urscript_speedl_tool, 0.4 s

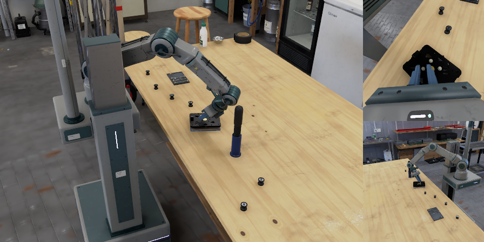R 90 948 1523, -49 75 45, 66 -2 75, 17. Base. Camera 1006, -1 54 84, 100 1 0

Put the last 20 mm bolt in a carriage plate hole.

speedl(in_tool([0.121, 0.078, 0.042, -0.04, -0.34, -0.27]), a=5)
rq_move(216)
set_base([0.000, 0.000, 0.000])
